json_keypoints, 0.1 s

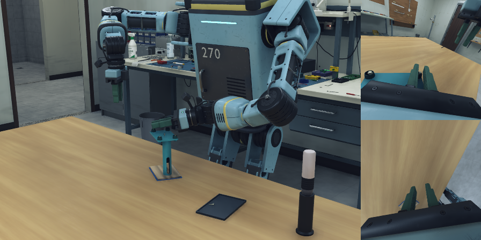R 366 -289 231, 0 0 -100, -86 -50 0, 24. L 364 -75 167, 69 -69 -20, -70 -71 1, 13. Base. Camera 1469 1200 650, -67 -69 -27, -72 70 -1
{"right": {"points": [366.7, -289.2, 350.6, 385.3, -278.1, 230.5, 347.1, -300.3, 230.7]}, "left": {"points": [280.7, 8.0, 191.7, 352.4, -86.7, 167.6, 375.7, -63.2, 167.2]}, "base": [0.0, 0.0, 0.000]}

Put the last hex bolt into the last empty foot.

{"right": {"points": [366.7, -289.2, 350.6, 385.3, -278.0, 230.6, 347.2, -300.3, 230.7]}, "left": {"points": [273.5, 16.5, 203.6, 345.2, -78.1, 179.7, 368.5, -54.6, 179.3]}, "base": [-0.1, 0.1, 0.000]}
